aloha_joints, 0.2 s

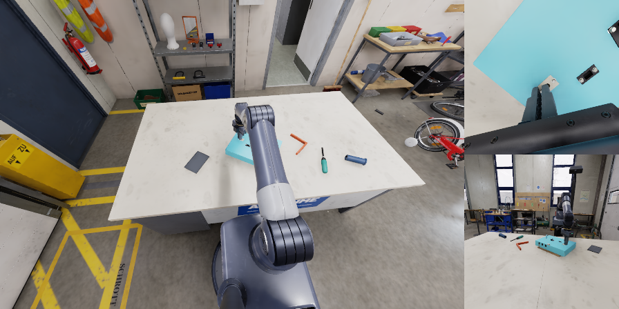R joints -2 79 37 0 64 -120, 700 24 81, -1 1 -100, -85 -52 0, 5. Torso joints 586. Base. Head -6 54. Camera 14 146 843, 58 -6 -81, -10 -99 0
[-0.034, 1.381, 0.645, 0.007, 1.117, -2.093, 0.04, 0.586, 0.000, 0.000, 0.000, -0.103, 0.941]

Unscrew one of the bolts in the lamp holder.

[-0.035, 1.385, 0.638, 0.007, 1.120, -2.092, 0.18, 0.586, 0.000, 0.000, 0.000, -0.104, 0.941]
